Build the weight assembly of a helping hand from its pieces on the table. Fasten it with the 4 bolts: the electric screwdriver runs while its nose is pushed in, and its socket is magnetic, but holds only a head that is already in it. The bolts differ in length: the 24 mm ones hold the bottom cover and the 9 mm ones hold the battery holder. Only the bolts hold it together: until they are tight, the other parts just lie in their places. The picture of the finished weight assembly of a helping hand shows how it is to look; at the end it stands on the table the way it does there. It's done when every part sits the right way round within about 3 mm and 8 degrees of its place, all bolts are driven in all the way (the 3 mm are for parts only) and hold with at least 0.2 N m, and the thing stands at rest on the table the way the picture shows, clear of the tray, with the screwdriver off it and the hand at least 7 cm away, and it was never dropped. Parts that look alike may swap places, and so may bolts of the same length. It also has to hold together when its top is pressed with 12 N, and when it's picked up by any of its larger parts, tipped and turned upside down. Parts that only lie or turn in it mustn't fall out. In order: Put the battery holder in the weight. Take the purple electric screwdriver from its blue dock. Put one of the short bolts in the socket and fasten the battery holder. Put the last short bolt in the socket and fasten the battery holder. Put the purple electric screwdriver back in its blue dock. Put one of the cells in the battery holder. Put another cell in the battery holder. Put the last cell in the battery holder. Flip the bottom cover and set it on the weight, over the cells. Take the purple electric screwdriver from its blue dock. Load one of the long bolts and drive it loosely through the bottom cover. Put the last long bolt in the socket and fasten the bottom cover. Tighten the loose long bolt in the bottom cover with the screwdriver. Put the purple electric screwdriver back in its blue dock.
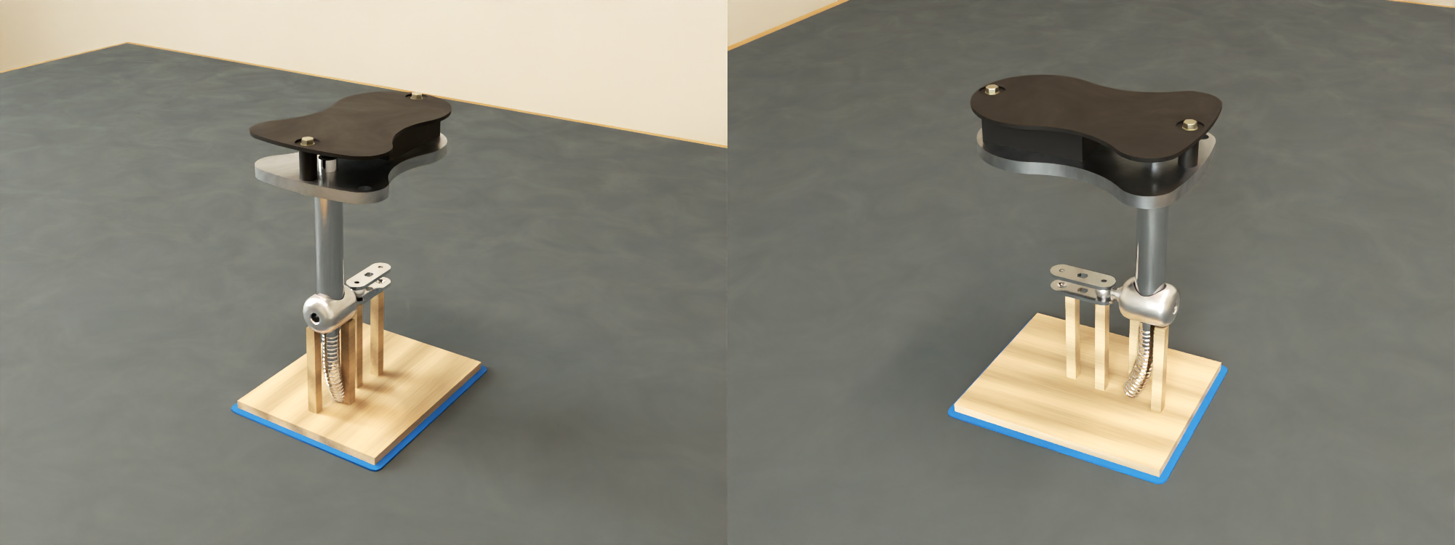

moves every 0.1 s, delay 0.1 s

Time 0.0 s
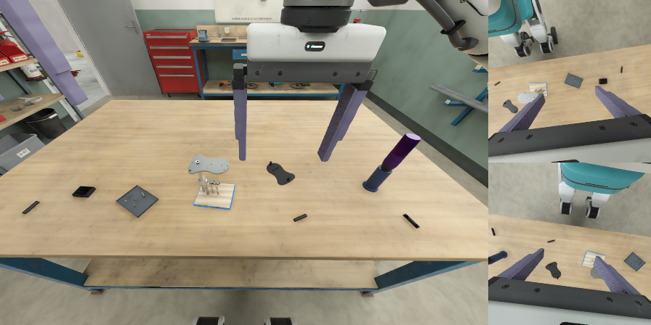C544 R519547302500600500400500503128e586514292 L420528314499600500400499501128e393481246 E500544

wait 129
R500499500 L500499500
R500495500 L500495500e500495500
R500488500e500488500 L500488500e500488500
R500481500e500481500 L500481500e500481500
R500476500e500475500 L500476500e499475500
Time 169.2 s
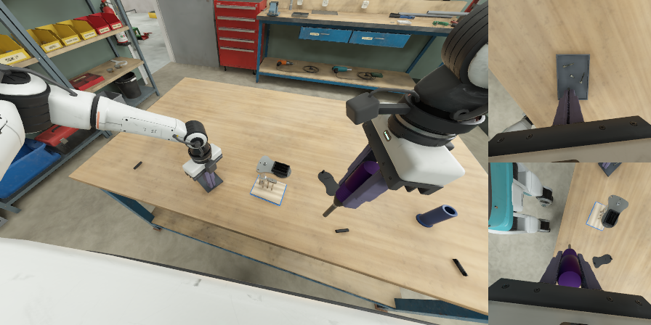C552 R555577289500600500519500598037e623519258 L470642334503600501564497577002e412533307 E510551

R454506508 L514487491500522488500
R451506508 L517488487501526485500
R453505508 L520488485503529483500
R459505506 L521488484505531482500
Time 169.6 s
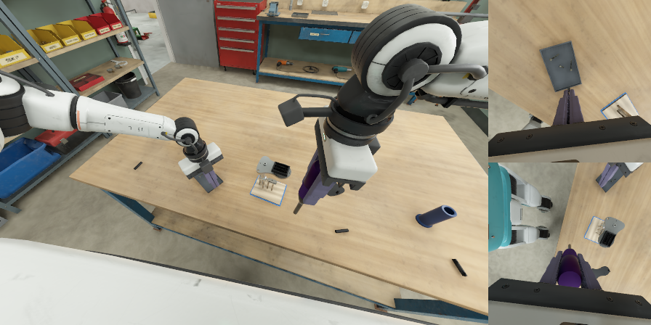C552 R536581293500600499519501598037e608517273 L476637329519598499583484553002e404533304 E510551

R468504505e472497516 L522489484507530481500
R478503504 L522490484509529481500
R487501502 L522491484511529481500
R495500500 L522492484513528480500
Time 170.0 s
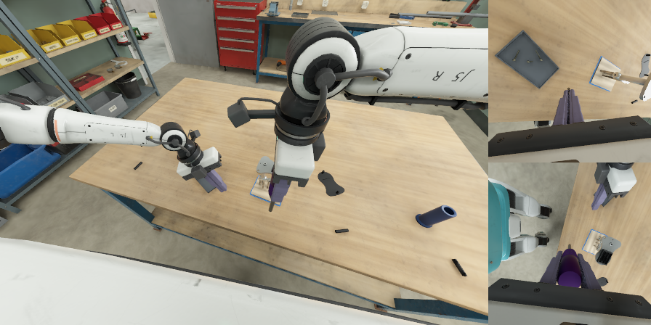C552 R521583295500600500519500598037e595516281 L486632322544590494590457509002e396538298 E510551

L522493483515527480500
L522493483517525480500
L522494483518524479500
L522494483519523479500
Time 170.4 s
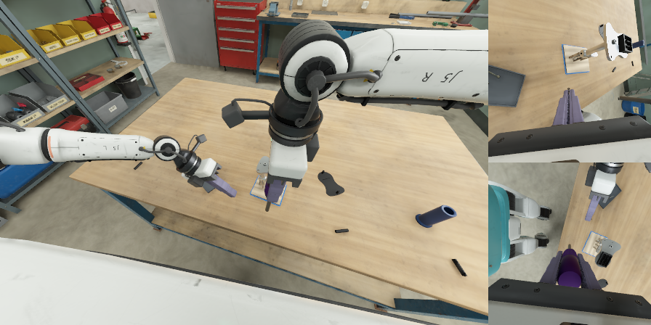C552 R520584295500600500519500598037e594516282 L495629315565575489567436463002e390546292 E510551

L521494484521521479500
L521495484523519478500
L521495484524518478500
L520494484525516478500
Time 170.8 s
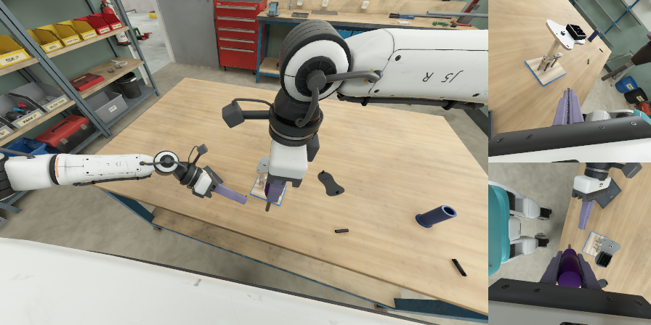C552 R520584295500600500519500598037e594516282 L505627308582555485528438427002e388559286 E510551

L520493483526514478500
L520493483526512478500
L519493484526509479500
L516494486523507482500
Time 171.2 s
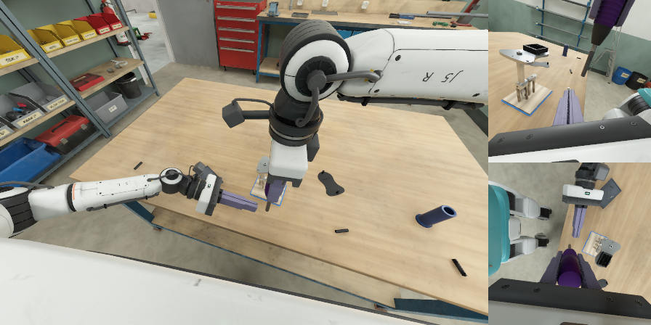C552 R520584295500600500519500598037e594516282 L514624301593531482493467406002e390575277 E510551

L512494489518505486500
L508496492513503490500
L505498495508502494500
L503499498
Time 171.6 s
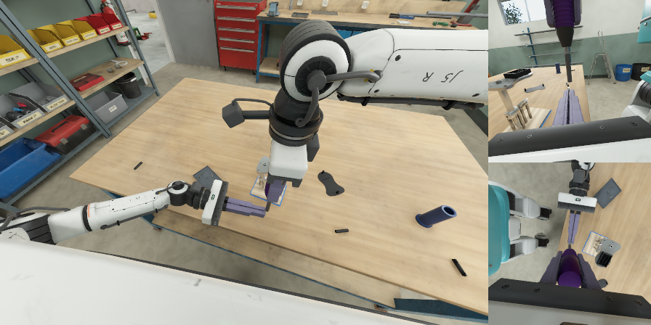C552 R520584295500600500519500598037e594516282 L519621296597514481482497402002e394585269 E510551

hold
hold
hold
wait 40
R500501501
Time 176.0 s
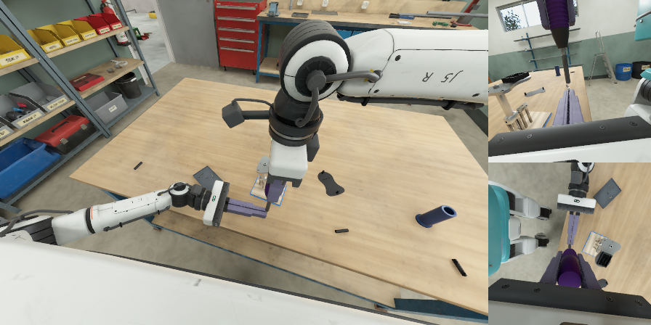C552 R520584295500600500519500598037e594516282 L520621296597513481481500402002e395586269 E510551

R499503501
R499504501
R500504501 L500499500
R500504500
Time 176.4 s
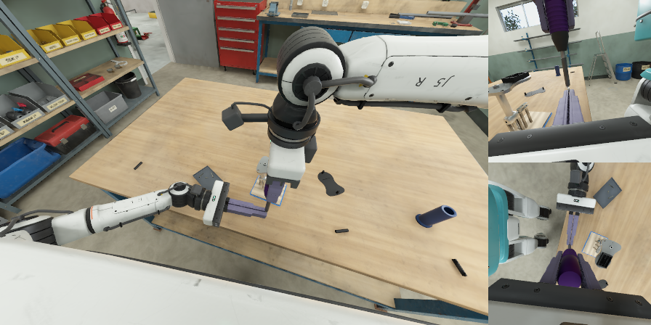C552 R520585296500600500519500598037e594517282 L520621296597513481481500402002e395586269 E510551

R500504499
R500504500
R500504500
R500505500
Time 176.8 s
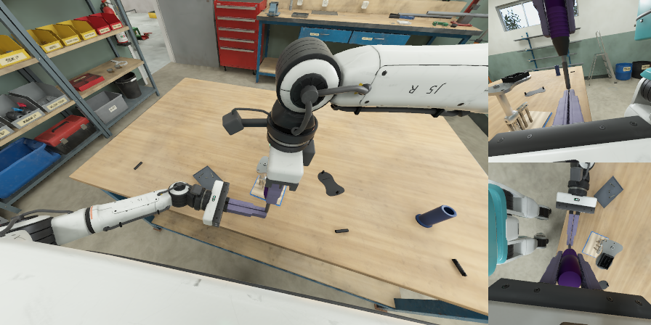C552 R520587296500600500519501598037e594518282 L520622296597514481481500402002e395586269 E510551

R500505500
R500504500
R500503501
hold
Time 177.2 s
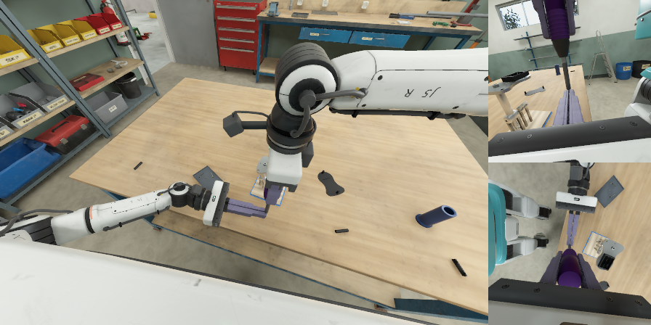C552 R520589296500600499519501598037e593519283 L520622296597514481481500402001e395586269 E510551

hold
R500502500
R500502499
hold
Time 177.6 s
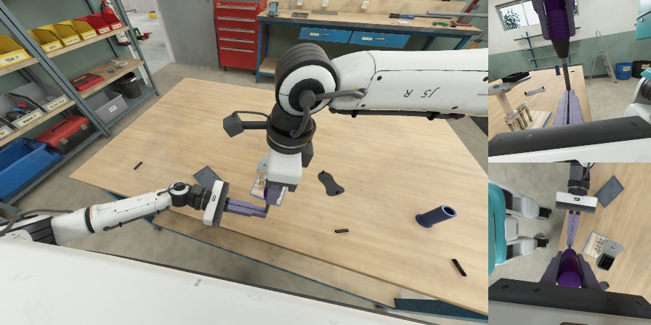C552 R520589296500600499519501598037e593519283 L520622296597514481481500402002e395586269 E510551

hold
R500500500
R500499500
hold
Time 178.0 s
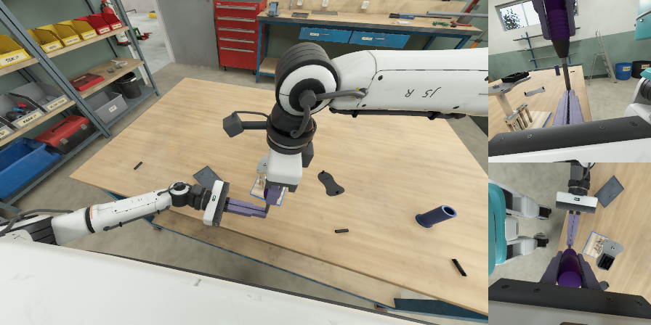C552 R520588296500600499519501598037e593519283 L520621296597514481481500402001e395586269 E510551

R500500500
hold
R499500500
hold
hold
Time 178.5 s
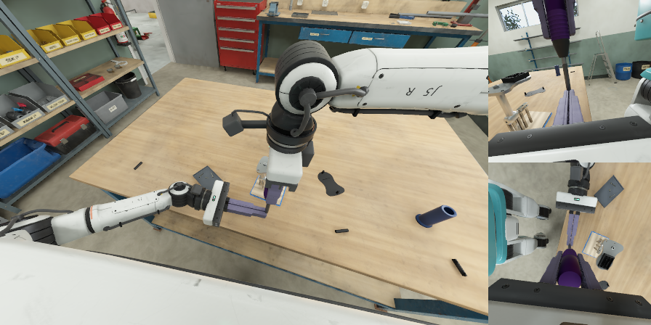C552 R520588296500600499519501598037e593519283 L520621296597513481481500402001e395586269 E510551

hold
hold
hold
R500500500
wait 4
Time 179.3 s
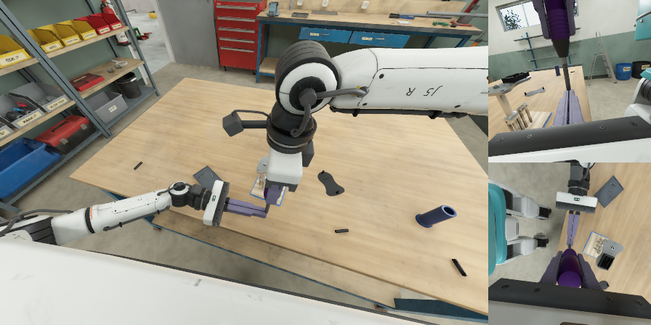C552 R520588296500600500519500598037e593519283 L520621296597513481481500402001e395586269 E510551

L500500499500500499514
L500500499500500499510
hold
hold
L500500500
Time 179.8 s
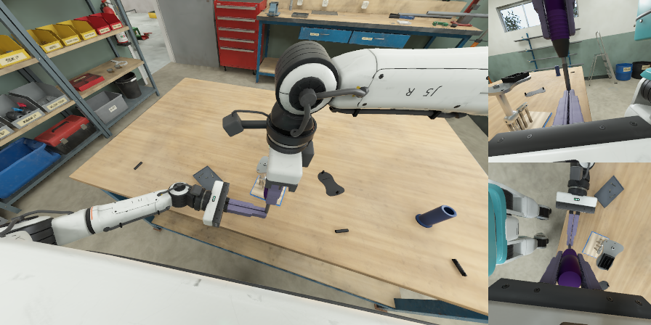C552 R520588296500600499519501598037e593519283 L520621295597513481481500402011e395586269 E510551

hold
hold
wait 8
R500498500
R500496500
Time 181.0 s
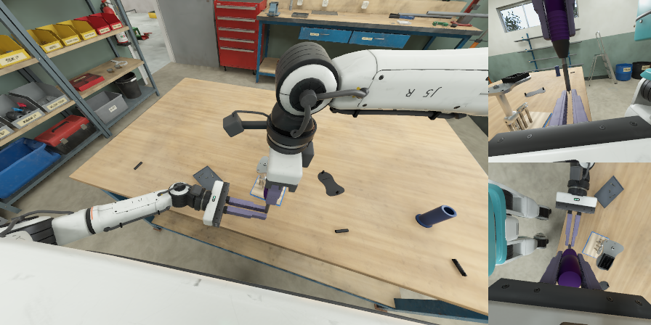C552 R520588296500600499519501598037e594519283 L520621295597513481481500402011e395586269 E510551

R500492501
R500487501
R500486500
R500489499
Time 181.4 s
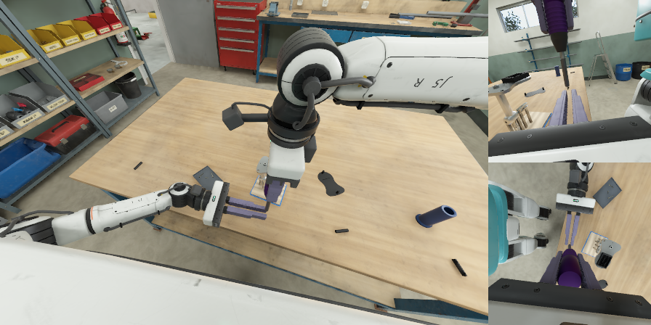C552 R520585296500600500519500598037e594518282 L520621295597512481481500402011e395586269 E510551

R500493500
R500496500
hold
hold
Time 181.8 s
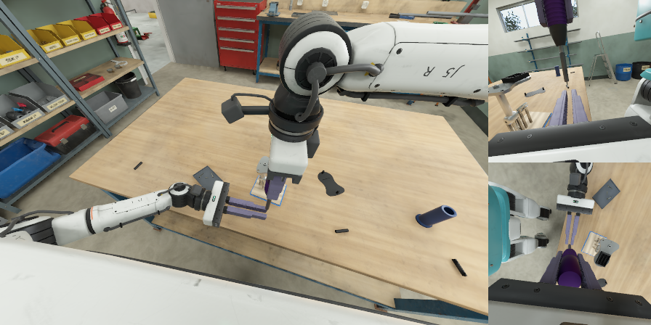C552 R520582296500600500519500598037e594516282 L520621295597513481481500402011e395586269 E510551

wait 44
R500495502
R502490504
R505482508
R508476514
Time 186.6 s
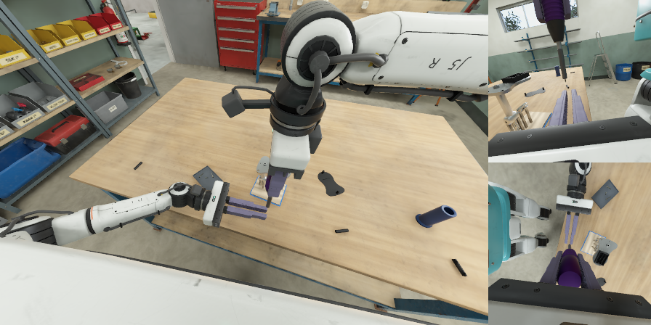C552 R521580297500600500519500598037e594515282 L520621295597512481481500402011e395586269 E510551

R512473522
R516473530
R519482536
R521493539
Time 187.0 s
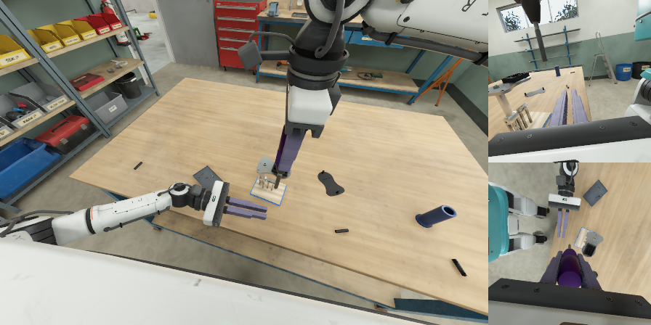C552 R527569308500600499519501598037e595512280 L520621296597513481481500402011e395586269 E510551

R520503537e501503500
R517508532
R512509523
R508507514
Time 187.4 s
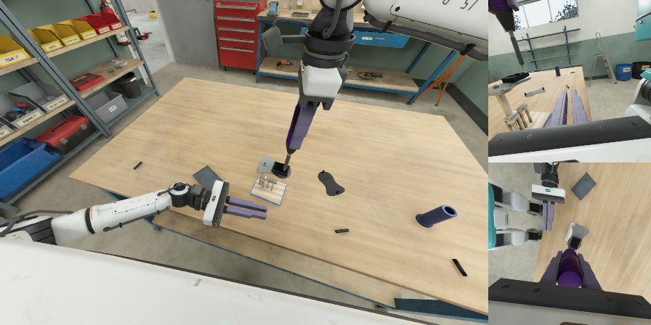C552 R535570323500600499519501598037e596513280 L520621295597513481481500402011e395586269 E510551

R504504507
hold
R500499500
hold
hold
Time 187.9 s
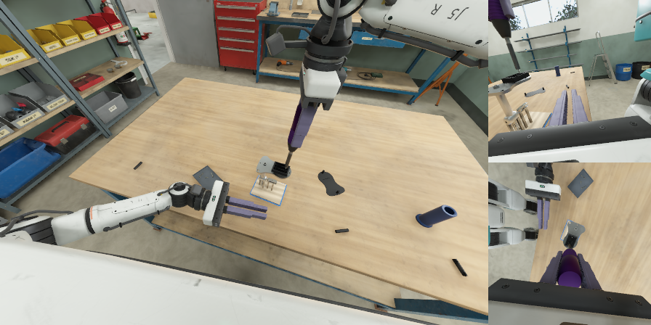C552 R537572326500600500519500598037e596515281 L520621295597513481481500402011e395586269 E510551

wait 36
R500499500
R500501500
R500503499
R500505499
R500505500
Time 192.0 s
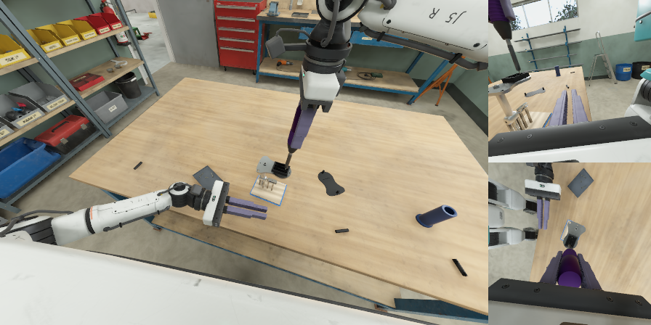C552 R537573326500600500519500598037e596515281 L520621295597513481481500402011e395586269 E510551

R500503500
R501502500
R501502500
R500502500
